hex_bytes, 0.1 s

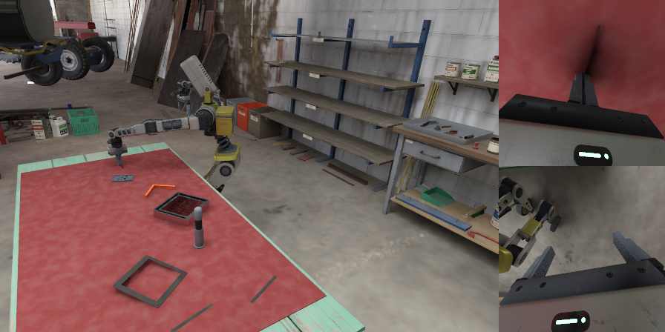R -492 655 2522, 0 100 0, -67 0 75, 110. L -829 882 1977, 0 100 0, 78 0 63, 2. Base. Camera 894, 1 40 91, 100 -3 0

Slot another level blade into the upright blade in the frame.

8008008008008008000008008008007F8800802FFF800800800
